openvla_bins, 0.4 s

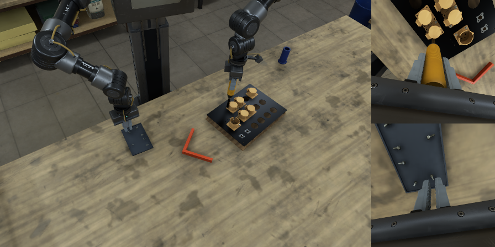R -255 18 1243, -2 60 80, -88 37 -30, 10. L 199 -168 1198, -3 60 80, -11 79 -60, 30. Base. Camera 1047, 3 -60 -80

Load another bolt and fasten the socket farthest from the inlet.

128 128 130 128 127 127 24 128 128 128 128 128 128 0 128 128 128
